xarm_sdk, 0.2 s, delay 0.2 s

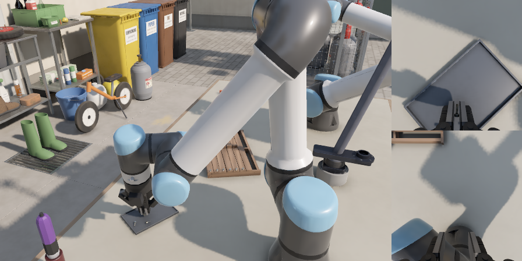R 219 -331 1023, -1 0 -100, 45 -89 0, 30. L 505 412 802, 8 -23 -97, -95 -30 -1, 6. Camera 72 1046 1454, 34 -82 -47, -93 -38 -2
right.set_servo_cartesian([219.4, -330.6, 1023.0, -179.7, 0.3, 26.5])
right.set_gripper_position(299)
left.set_servo_cartesian([505.3, 412.1, 802.2, -179.5, -13.9, -72.4])
left.set_gripper_position(61)

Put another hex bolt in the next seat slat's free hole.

right.set_servo_cartesian([219.4, -330.5, 1023.0, -179.7, 0.3, 26.5])
left.set_servo_cartesian([505.2, 411.0, 792.3, -179.6, -13.8, -70.2])
left.set_gripper_position(202)
